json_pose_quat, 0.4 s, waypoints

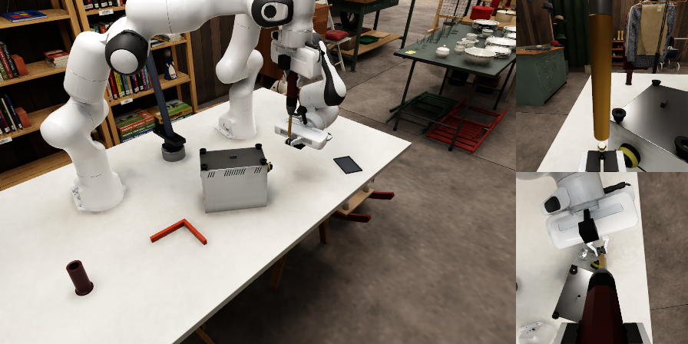R 533 145 453, 0 0 -100, 98 -21 0, 34. L 531 150 230, 8 -99 -6, -100 -8 0, 2. Camera 1175 -676 847, -57 58 -58, 72 70 0
{"right": {"position": [0.533, 0.145, 0.453], "rotation": [0.000, -0.778, -0.628, 0.002], "gripper": 0.034}, "left": {"position": [0.531, 0.150, 0.230], "rotation": [0.465, 0.536, -0.492, 0.505], "gripper": 0.002}}

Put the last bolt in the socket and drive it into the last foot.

{"right": {"position": [0.533, 0.143, 0.443], "rotation": [0.001, -0.778, -0.628, 0.003], "gripper": 0.024}, "left": {"position": [0.531, 0.150, 0.231], "gripper": 0.006}}
